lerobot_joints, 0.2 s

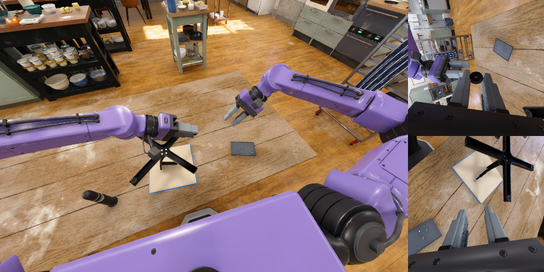R joints 130 75 49 114 -26 -76 77, 447 -224 318, 1 62 -78, 50 68 54, 31. L joints 128 40 54 124 -3 -21 10, 395 -54 367, 0 -87 -50, 25 48 -84, 23. Torso joints 804. Base. Camera 119 -19 748, 54 -15 -83, -27 -96 0
{"right_j1.pos": 130.2, "right_j2.pos": 75.4, "right_j3.pos": 49.5, "right_j4.pos": 114.1, "right_j5.pos": -26.4, "right_j6.pos": -76.3, "right_j7.pos": 77.0, "right_grip.pos": 33, "left_j1.pos": 127.6, "left_j2.pos": 40.1, "left_j3.pos": 54.2, "left_j4.pos": 124.4, "left_j5.pos": -3.4, "left_j6.pos": -20.9, "left_j7.pos": 10.2, "left_grip.pos": 24, "t1.pos": 803.7, "forward.pos": 0.0, "left.pos": 0.0, "turn_left.pos": 0.0}

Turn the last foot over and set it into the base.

{"right_j1.pos": 133.7, "right_j2.pos": 74.7, "right_j3.pos": 46.2, "right_j4.pos": 112.8, "right_j5.pos": -34.4, "right_j6.pos": -84.5, "right_j7.pos": 83.1, "right_grip.pos": 33, "left_j1.pos": 132.8, "left_j2.pos": 33.2, "left_j3.pos": 51.1, "left_j4.pos": 124.5, "left_j5.pos": -8.4, "left_j6.pos": -20.0, "left_j7.pos": 8.8, "left_grip.pos": 0, "t1.pos": 803.7, "forward.pos": 0.0, "left.pos": 0.0, "turn_left.pos": 0.0}
